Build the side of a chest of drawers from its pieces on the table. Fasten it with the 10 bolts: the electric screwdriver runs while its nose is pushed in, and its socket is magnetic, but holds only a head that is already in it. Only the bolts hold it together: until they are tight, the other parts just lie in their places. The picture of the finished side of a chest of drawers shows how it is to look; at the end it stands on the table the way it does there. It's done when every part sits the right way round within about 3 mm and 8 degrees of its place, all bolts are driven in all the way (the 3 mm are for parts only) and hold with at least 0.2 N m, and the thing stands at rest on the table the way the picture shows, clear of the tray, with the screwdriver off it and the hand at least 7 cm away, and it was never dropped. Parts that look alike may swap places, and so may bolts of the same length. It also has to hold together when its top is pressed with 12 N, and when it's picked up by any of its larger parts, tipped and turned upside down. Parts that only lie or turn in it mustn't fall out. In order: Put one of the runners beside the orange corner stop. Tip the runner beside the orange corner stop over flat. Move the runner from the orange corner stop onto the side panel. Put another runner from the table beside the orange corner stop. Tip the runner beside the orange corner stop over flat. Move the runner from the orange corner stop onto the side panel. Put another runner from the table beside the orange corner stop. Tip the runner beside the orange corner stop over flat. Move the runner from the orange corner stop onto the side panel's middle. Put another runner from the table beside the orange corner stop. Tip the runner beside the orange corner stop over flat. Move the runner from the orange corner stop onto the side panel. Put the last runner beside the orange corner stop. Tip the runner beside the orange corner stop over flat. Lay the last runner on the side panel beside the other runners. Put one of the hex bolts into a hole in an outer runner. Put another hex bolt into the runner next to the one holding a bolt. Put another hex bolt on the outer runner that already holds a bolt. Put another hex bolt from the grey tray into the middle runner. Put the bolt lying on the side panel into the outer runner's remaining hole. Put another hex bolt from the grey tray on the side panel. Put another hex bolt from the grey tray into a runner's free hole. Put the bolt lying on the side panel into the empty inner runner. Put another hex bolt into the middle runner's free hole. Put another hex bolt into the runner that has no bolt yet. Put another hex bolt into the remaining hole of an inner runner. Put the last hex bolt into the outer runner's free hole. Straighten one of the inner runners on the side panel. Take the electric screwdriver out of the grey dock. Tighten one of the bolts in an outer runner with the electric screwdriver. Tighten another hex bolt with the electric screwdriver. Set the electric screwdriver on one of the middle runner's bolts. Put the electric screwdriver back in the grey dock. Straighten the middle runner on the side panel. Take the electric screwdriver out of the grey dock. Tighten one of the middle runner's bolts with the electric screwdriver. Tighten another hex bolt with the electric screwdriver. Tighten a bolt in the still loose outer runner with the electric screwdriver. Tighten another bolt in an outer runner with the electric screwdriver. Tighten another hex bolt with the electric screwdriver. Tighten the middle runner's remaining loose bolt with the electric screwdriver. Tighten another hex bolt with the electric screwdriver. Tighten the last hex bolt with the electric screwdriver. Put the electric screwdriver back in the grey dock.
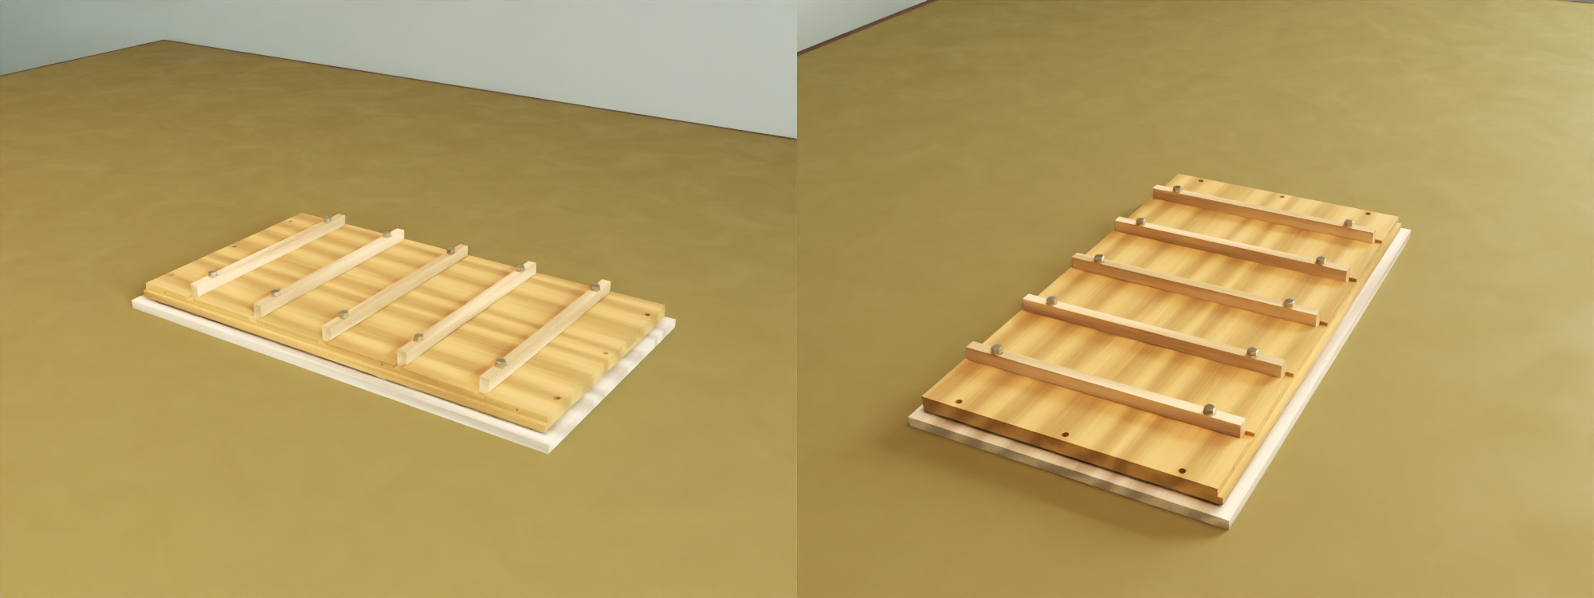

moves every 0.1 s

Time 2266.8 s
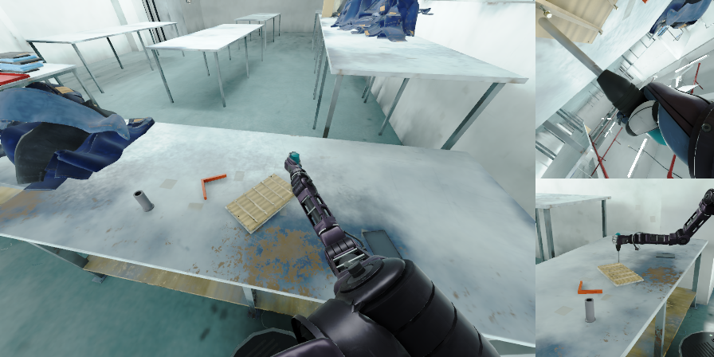C545 R533630409551504586414508551000t514538601i517544603m504539601r490540602l477552592e550619296 E466544

hold
Rl501498499
hold
hold
Rl501500500
Rr500499499l500501500
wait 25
Rt504521489
hold
hold
hold
Rt504520490
hold
hold
hold
R499498498
R498498497
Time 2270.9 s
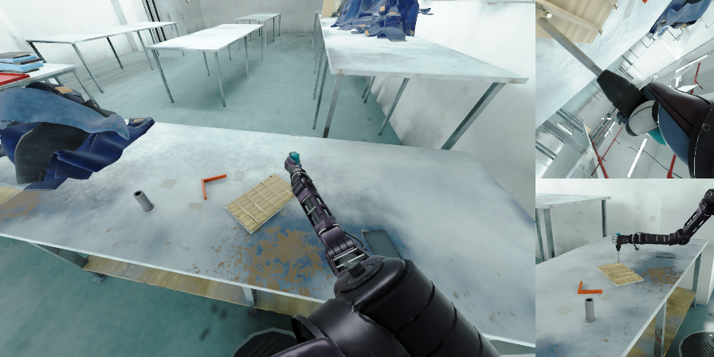C545 R533630409551504586414508551000t514538601i517544603m504539601r490539601l477552591e550619295 E466544

hold
hold
R499499498
R498499498
R498499498r500500501
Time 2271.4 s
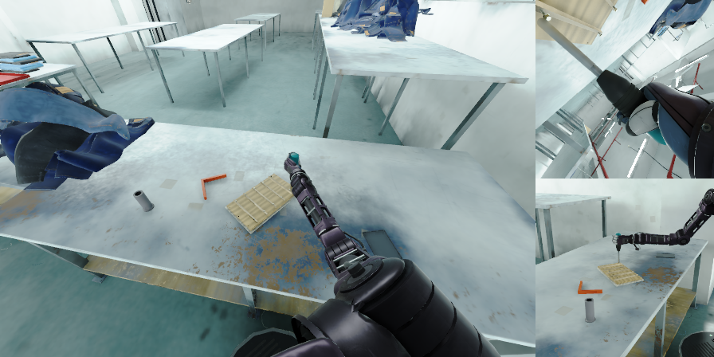C545 R533630408551504586414508551000t514538601i517544603m504539601r490539601l477552591e550620295 E466544

hold
Rt505520490r500501500
Rr500502500
Rr500501500
Rr500498499
hold
hold
Ri499479487
hold
Rr500501501
Rt505521489
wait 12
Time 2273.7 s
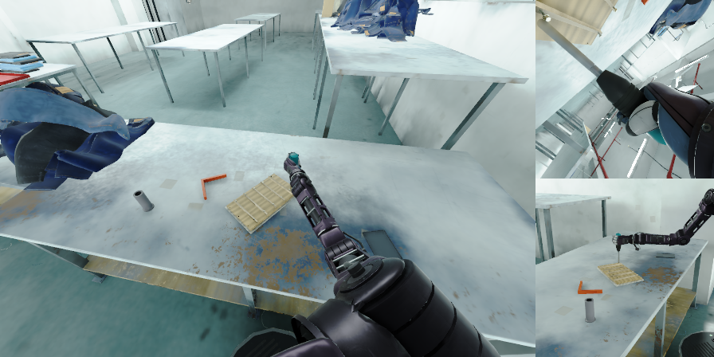C545 R533630408551504586414508551000t514538601i517543603m504539601r490540601l477552591e549620295 E466544

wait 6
Rl500500501
hold
Rl501499500
Rl501497499
hold
Rl500499500
hold
hold
hold
hold
Rl501499500
hold
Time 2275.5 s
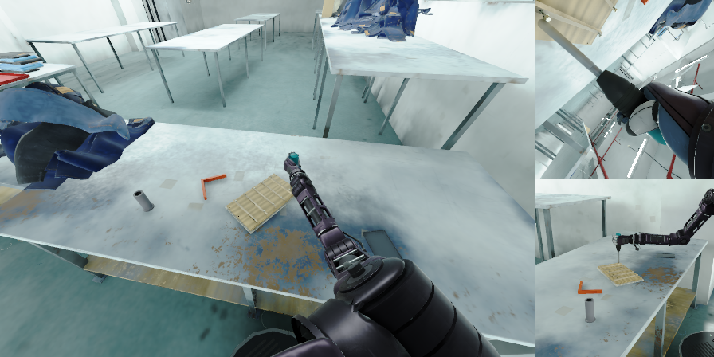C545 R533630408551504586414508551000t514538601i517543603m504539601r490540601l477552592e549620295 E466544

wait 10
Ri499479488
hold
Rl500499500
hold
hold
Rl501498500
hold
hold
R499499498
R498499498
Ri499479487
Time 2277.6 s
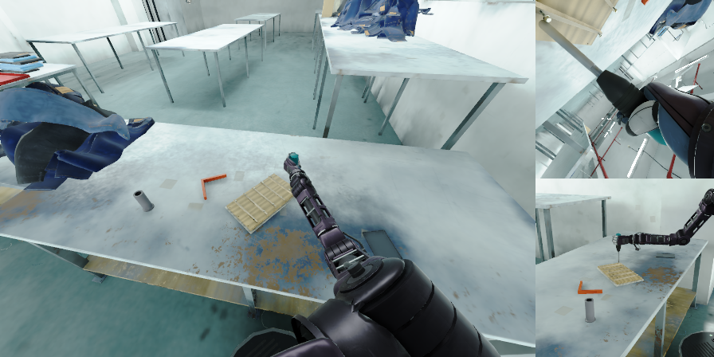C545 R532630408551504586414508551000t514538601i517544603m504539601r490540601l477552592e549620295 E466544

hold
R499498498
R498498498
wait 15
Ri499479488
hold
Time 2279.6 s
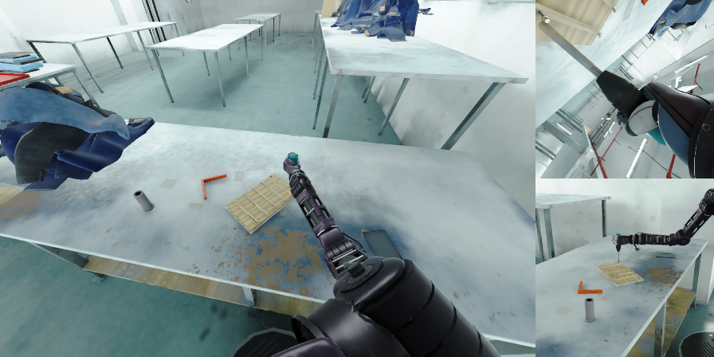C545 R532630408551504586414508551000t514538601i517544603m504539601r490540601l477552592e549620295 E466544

hold
Rt505520490
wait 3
Rr500501500
hold
Rr500499499l500498499
Rr501497499
hold
Rl501500500
Rr500501500
hold
Rr499500500
hold
Rr500499500
Rr500501500
Rr500501501
hold
Rr500499500
Rr500500499
Rt504520490r500501500
Rr500501500
Rr500498499
hold
hold
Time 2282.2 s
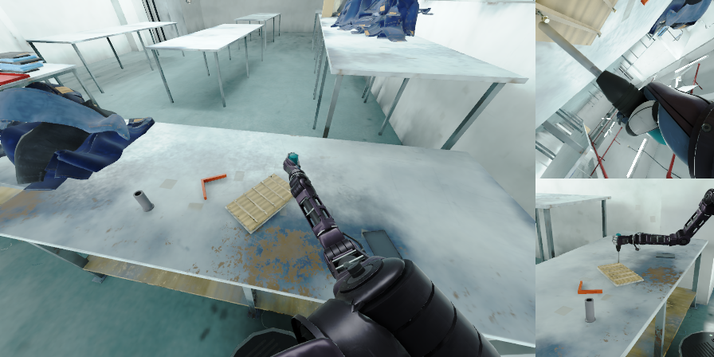C545 R532630408551504586414508551000t514538601i517544603m504539601r490538600l477552591e549620295 E466544

R499498498499500501500i499479487r500501501
Rr500502501
hold
R499499499l499500500
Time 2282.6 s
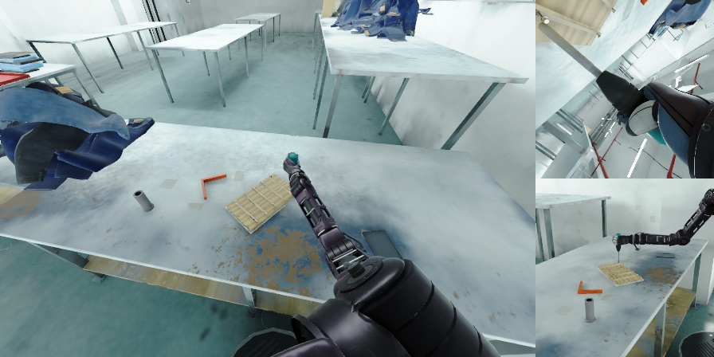C545 R532630408551504586414508551000t514538601i517543603m504539601r490540601l477552591e549620295 E466544

Rr500499499
Rr500498499
Rl501499500
hold
Rr500501501
Rr500502501
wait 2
Rr500498499
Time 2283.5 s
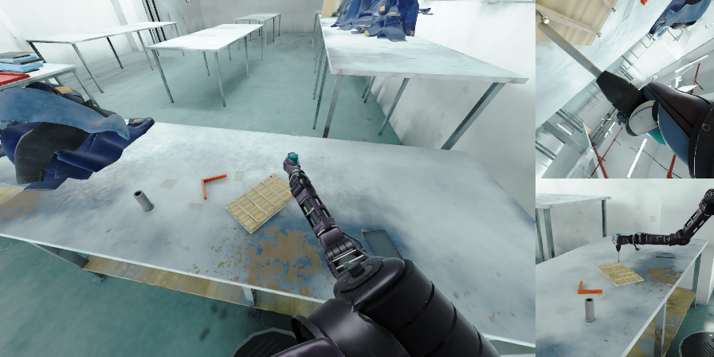C545 R532630408551504586414508551000t514538601i517543603m504539601r490540601l477552592e549620295 E466544

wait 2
Rr500501501
Rt505521489
hold
R501498499
R502498500
R502499500
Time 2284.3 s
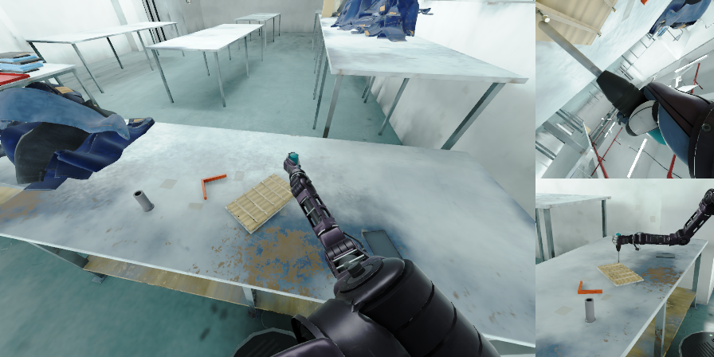C545 R532630408551504586414508551000t514538601i517543603m504539601r490540601l477552592e549620295 E466544

R501498500
R502497501
R502496500
R501495499l501499500
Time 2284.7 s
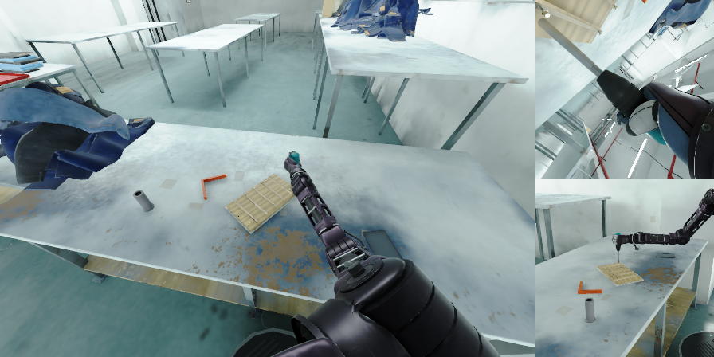C545 R533630409551504586414507551000t514538601i517543603m504539601r490540601l477552592e550619296 E466544

R500493498
R499492499
R499493499500500500500
hold
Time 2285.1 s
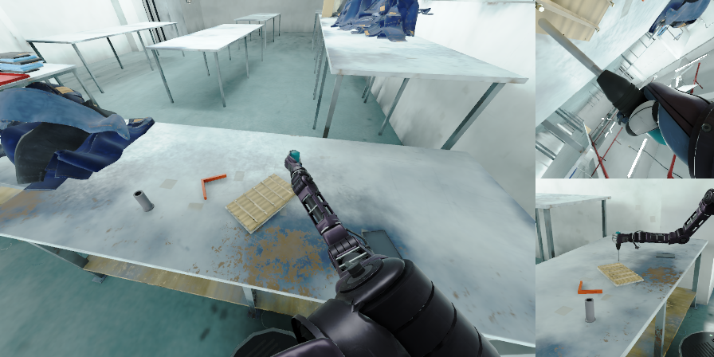C545 R533627409551504586414507551000t514538601i517543603m504539601r490540601l477552592e552618296 E466544

hold
hold
hold
Ri499480488
hold
hold
hold
hold
hold
Rt505520490
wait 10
R498498500
R494498501
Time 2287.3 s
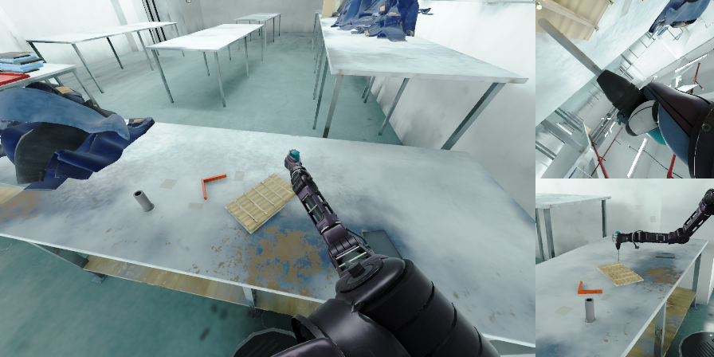C545 R533627409551504586414507551000t514538601i517544603m504539601r490540601l477552592e552618296 E466544

R490499502
R488499502
R488499503
R489499504
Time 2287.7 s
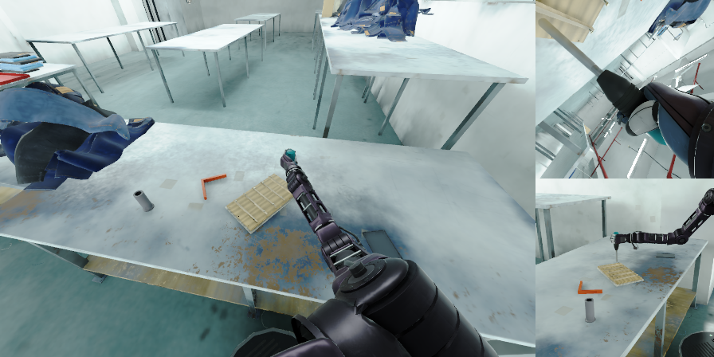C545 R528627411551504586414507551000t514538601i517544603m504539601r490540601l477552592e548618298 E466544

R490501504
R490501505
R491502505
R493502503
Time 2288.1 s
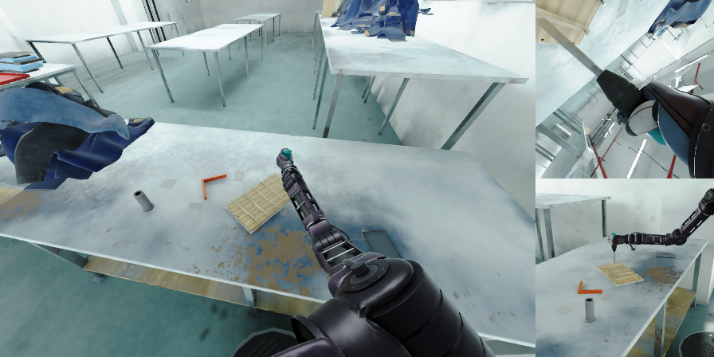C545 R525629414551504586414507551000t514538601i517544603m504539601r490540601l477552592e542618300 E466544

R496503501
R498504500
R499504499
hold
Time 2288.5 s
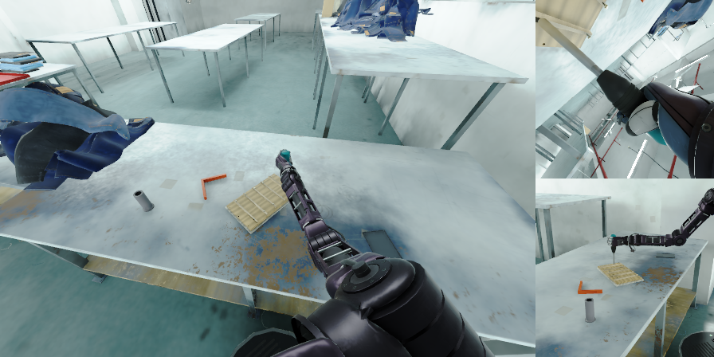C545 R524631414551504586414508551000t514538601i517544603m504539601r490540601l477552592e539618300 E466544

hold
hold
hold
hold
hold
hold
hold
hold
hold
hold
hold
hold
hold
hold
hold
hold
Rr500500499
hold
Rr500499499
hold
R499498498
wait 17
Ri499480489
hold
hold
hold
R499499499i499479488
R499500499
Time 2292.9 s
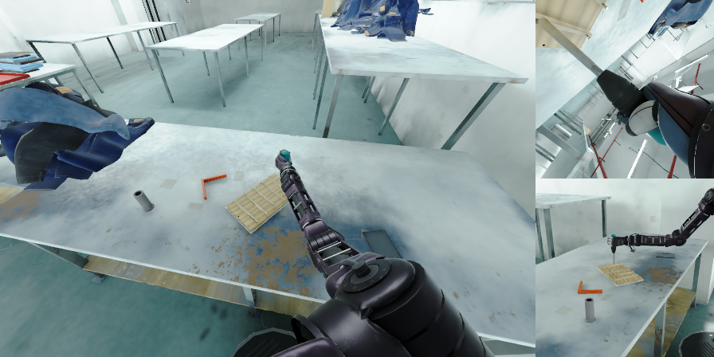C545 R524631414551504586414507551000t514538601i517544603m504539601r490539600l477552592e539618300 E466544

R500501498
hold
R500500499
R499500499
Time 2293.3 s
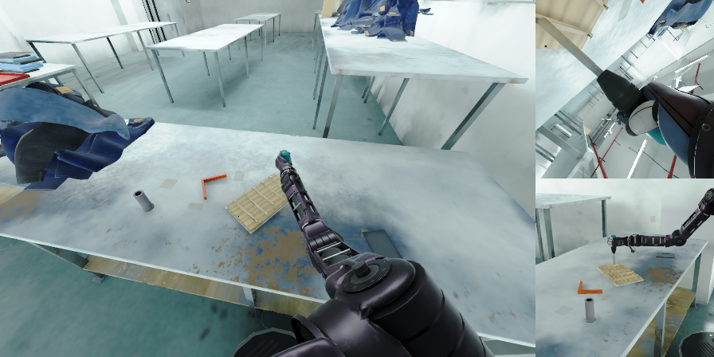C545 R524631414551504586414507551000t514538601i517544603m504539601r490539600l477552592e538619300 E466544

R499501499
hold
hold
R500500499
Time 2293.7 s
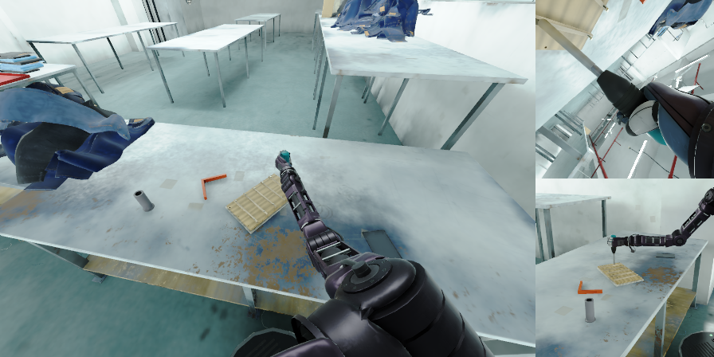C545 R524632414551505586414507551000t514538601i517544603m504539601r490539600l477552592e538618301 E466544

hold
hold
R499499499
hold
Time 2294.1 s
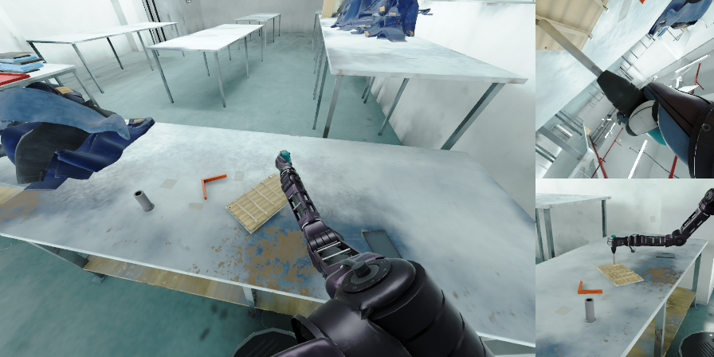C545 R524632414551505586414507551000t514538601i517544603m504539601r490539600l477552592e538618301 E466544

hold
R500499499
R500498499
hold
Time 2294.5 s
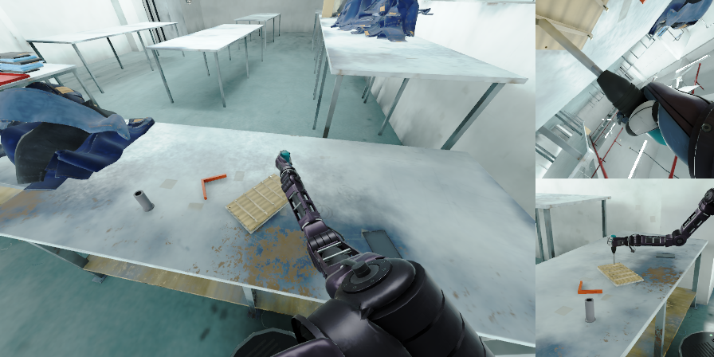C545 R524631414551505586414508551000t514538601i517544603m504539601r490539600l477552592e538618300 E466544

R499499499
hold
hold
hold
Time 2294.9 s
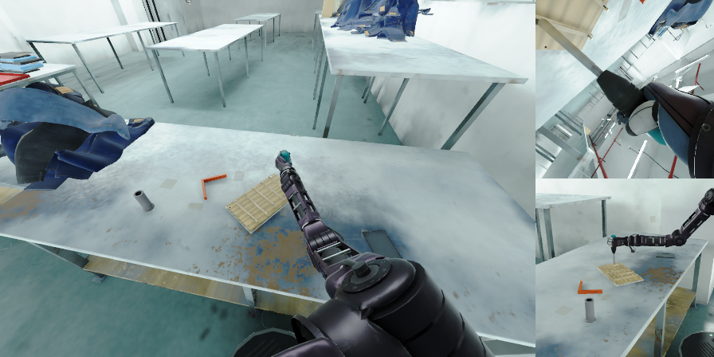C545 R524631414551505586414508551000t514538601i517544603m504539601r490539600l477552592e538618300 E466544

hold
hold
hold
hold
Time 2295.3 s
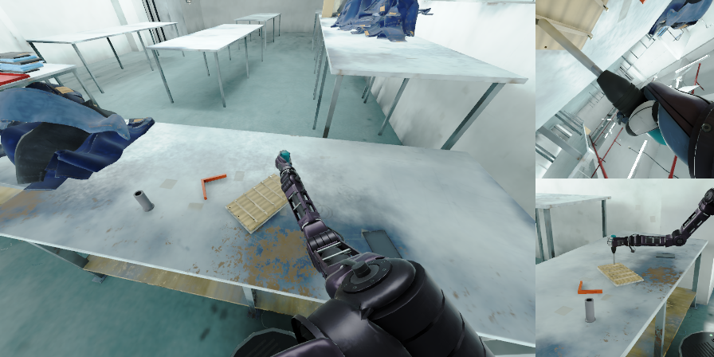C545 R524631414551505586414507551000t514538601i517544603m504539601r490539601l477552592e538618300 E466544

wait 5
Rr500500501
hold
hold
Rr500501500
Rr500502500
Rr500501500
Rr501498499
hold
hold
hold
Rr499501500
hold
hold
Rr500499500
hold
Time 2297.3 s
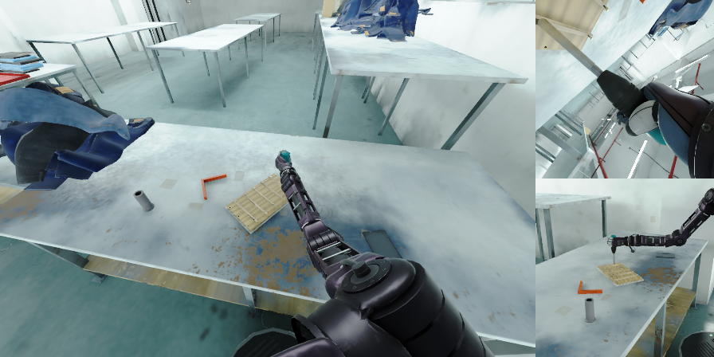C545 R524631414551505586414507551000t514538601i517544603m504539601r490539600l477552592e538618300 E466544

hold
hold
Rr500501501
hold
hold
hold
hold
hold
hold
hold
hold
hold
hold
hold
hold
hold
hold
Rr500499499
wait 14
R499497499
R499496498
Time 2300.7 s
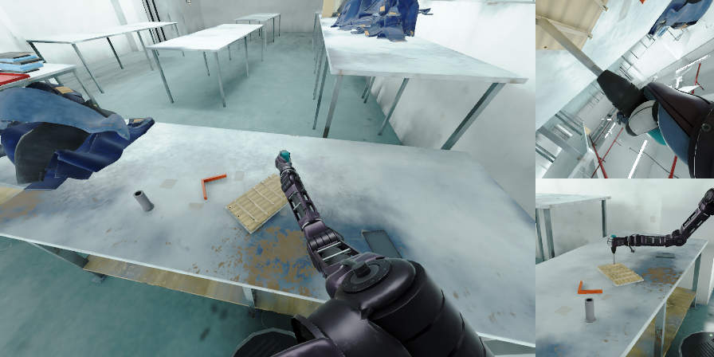C545 R524631414551505586414508551000t514538601i517544603m504539601r490539600l477552592e538618300 E466544

R500494498
R501491498
R501488499
R500487499
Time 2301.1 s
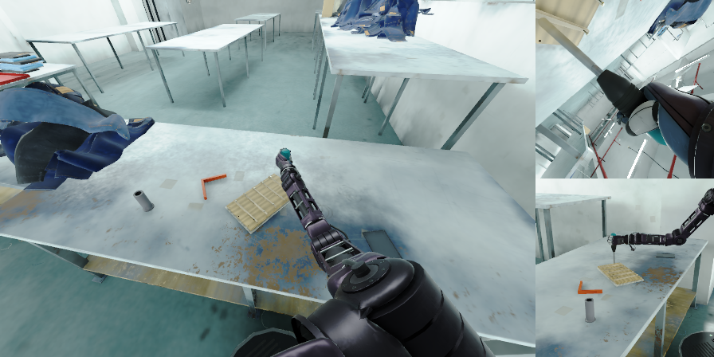C545 R524628414551504586414507551000t514538601i517544603m504539601r490539600l477552592e541618300 E466544

R500488499
R500490499
hold
R499496498
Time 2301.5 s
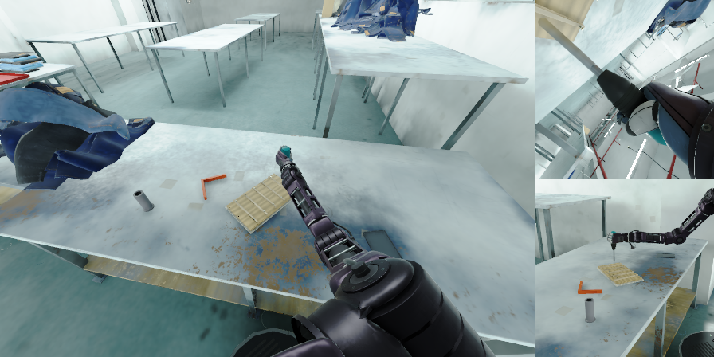C545 R524625414551504586414508551000t514538601i517544603m504539601r490539600l477552592e543617301 E466544

hold
hold
R500499499
hold
hold
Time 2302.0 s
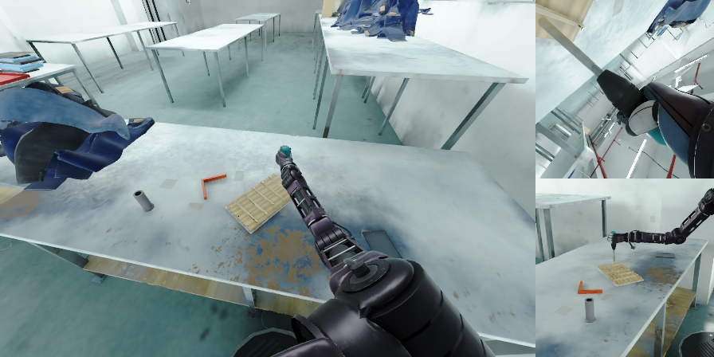C545 R524625414551504586414507551000t514538601i517544603m504539601r490539600l477552592e544617301 E466544

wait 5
Rl501499500
R500498498
R503498494
R507499490
R510499487
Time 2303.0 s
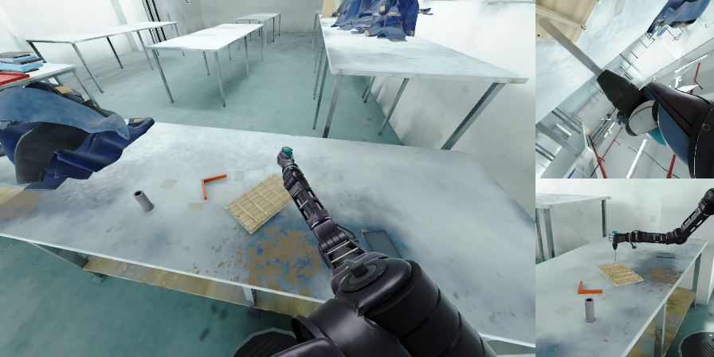C545 R526625411551504586414508551000t514538601i517544603m504539601r490539600l477552592e546617300 E466544

R512499486
R512499487
R511499489
R507499492
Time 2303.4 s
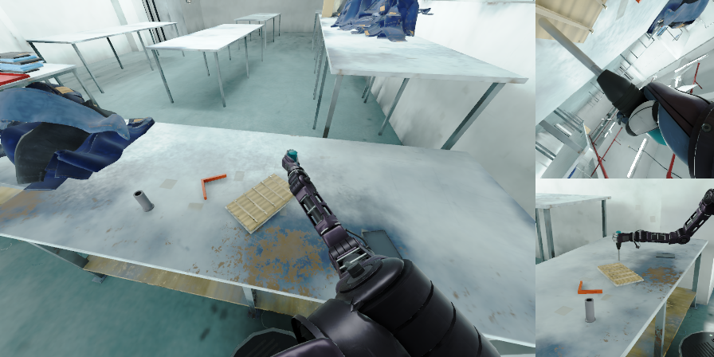C545 R530626407551504586414507550000t514538601i517544603m504539601r490539600l477552592e552619295 E466544

hold
hold
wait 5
Rr500501501
hold
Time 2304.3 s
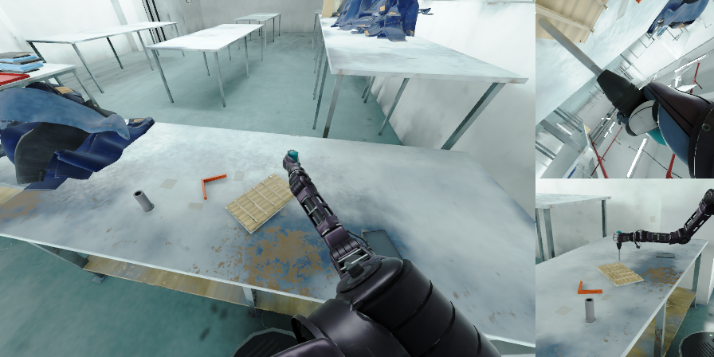C545 R531626407551504586414507551000t514538601i517544603m504539601r490539600l477552591e553619295 E466544

Rt504519491
hold
hold
hold
Rt504520490
hold
hold
hold
hold
Rr500499499
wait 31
Rl500498499
hold
hold
Rl501500500
hold
hold
hold
hold
hold
hold
hold
hold
hold
hold
hold
hold
hold
hold
hold
hold
hold
hold
hold
hold
Rl499500500
hold
hold
Rl501499500
hold
hold
hold
hold
hold
hold
hold
hold
hold
hold
hold
hold
hold
hold
hold
hold
hold
hold
hold
hold
Rt505520490
hold
hold
hold
hold
Rr500501501
hold
hold
hold
Rl501500500
hold
hold
Rr500499499
hold
hold
hold
hold
hold
hold
hold
hold
hold
hold
hold
hold
hold
hold
hold
hold
hold
Rl499500500
hold
Rt504520490
Rl501499500
hold
hold
hold
hold
hold
hold
hold
hold
hold
hold
hold
R499499499
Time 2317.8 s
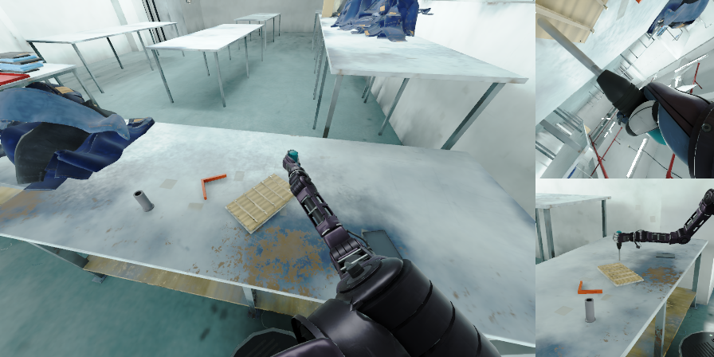C545 R531626407551504586414507551000t514538601i517544603m504539601r490539600l477553592e553619295 E466544

R499502499500500501500
R499504499
R499504499
R499502499
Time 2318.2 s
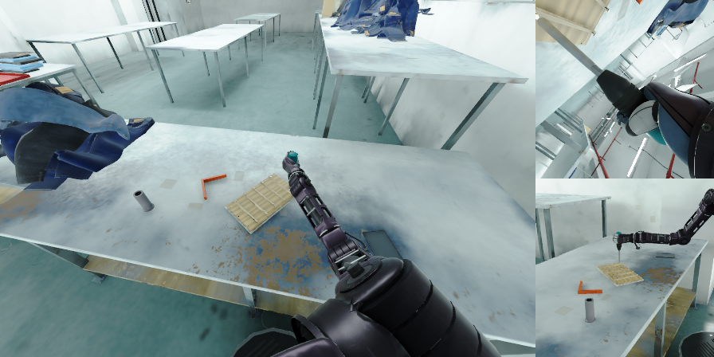C545 R531627407551504586414507551000t514538601i517544603m504539601r490539600l477553592e551620294 E466544

hold
hold
hold
hold
hold
hold
R500499499
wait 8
R499499498
R499500498
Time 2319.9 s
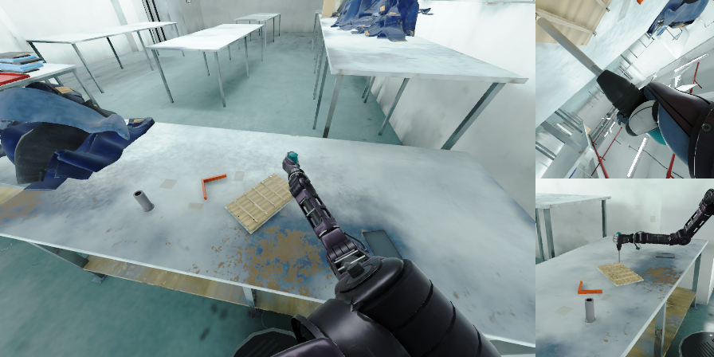C545 R531628407551504586414507551000t514538601i517544603m504539601r490539600l477553592e551620294 E466544

hold
R500500499
R500500499
R499501499
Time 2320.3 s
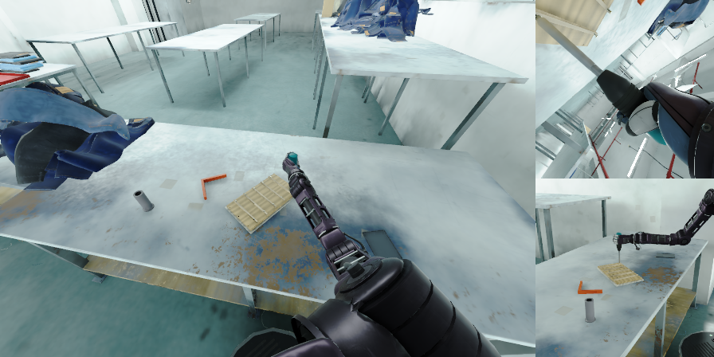C545 R531629407551504586414507551000t514538601i517544603m504539601r490539600l477553592e550620294 E466544

hold
R499500499
hold
R500500499i499480488
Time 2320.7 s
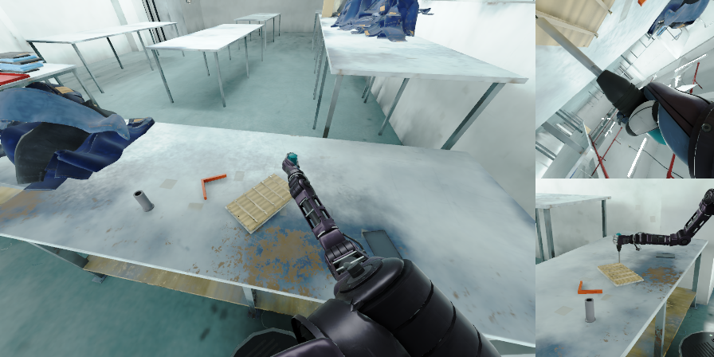C545 R531629407551504586414507551000t514538601i517544603m504539601r490539600l477553592e549620294 E466544

hold
R499500498t505520490l501499500
hold
R500500499
hold
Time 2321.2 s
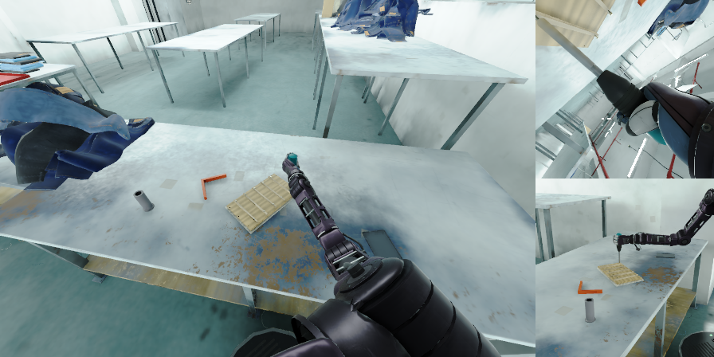C545 R531629407551505586414507551000t514538601i517543603m504539601r490539600l477553592e549620294 E466544

hold
R499500499
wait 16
Rl500499500
Rr500501501
Rt506520490
Rl501499500
hold
